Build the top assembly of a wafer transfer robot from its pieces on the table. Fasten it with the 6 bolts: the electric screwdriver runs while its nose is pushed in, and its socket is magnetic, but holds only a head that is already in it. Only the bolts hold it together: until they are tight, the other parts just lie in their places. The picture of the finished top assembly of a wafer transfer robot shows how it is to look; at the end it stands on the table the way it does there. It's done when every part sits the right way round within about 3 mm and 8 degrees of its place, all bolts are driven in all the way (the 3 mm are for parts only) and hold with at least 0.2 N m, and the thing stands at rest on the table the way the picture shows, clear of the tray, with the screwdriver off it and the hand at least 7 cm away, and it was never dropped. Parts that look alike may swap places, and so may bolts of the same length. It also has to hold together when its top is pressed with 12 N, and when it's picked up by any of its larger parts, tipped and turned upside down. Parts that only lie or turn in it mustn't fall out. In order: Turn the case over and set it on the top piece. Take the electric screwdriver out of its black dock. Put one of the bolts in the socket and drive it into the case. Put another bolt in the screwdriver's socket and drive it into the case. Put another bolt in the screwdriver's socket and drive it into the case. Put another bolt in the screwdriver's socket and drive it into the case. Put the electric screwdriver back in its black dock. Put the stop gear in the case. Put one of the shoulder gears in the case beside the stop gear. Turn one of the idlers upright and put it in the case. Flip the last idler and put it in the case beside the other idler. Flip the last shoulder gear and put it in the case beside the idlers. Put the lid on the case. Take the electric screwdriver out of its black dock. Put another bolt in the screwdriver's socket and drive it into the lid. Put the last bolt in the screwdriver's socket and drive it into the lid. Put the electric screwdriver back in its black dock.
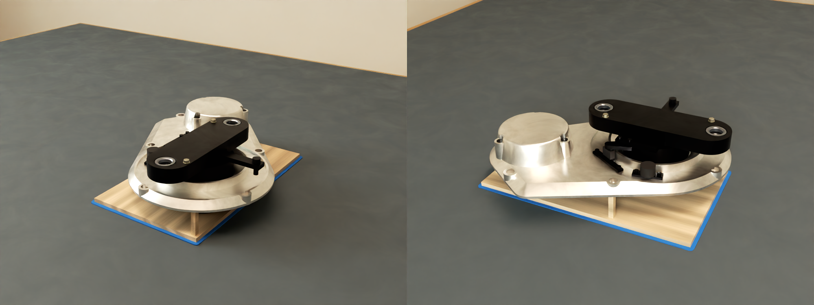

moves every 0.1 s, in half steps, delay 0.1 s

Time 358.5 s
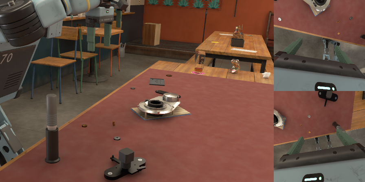C517 R470544509500600500469500405110e426521454 L474537606500600500469500405110e426484667

hold
hold
hold
hold
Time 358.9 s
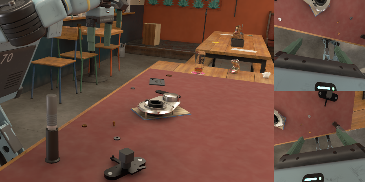C517 R470544509500600500469500405110e426521454 L474537606500600500469500405110e426484667

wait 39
R500502504502500501500
R498506508506502501500
R497508514510504503500e496500494
R497510521514504503500e495496491
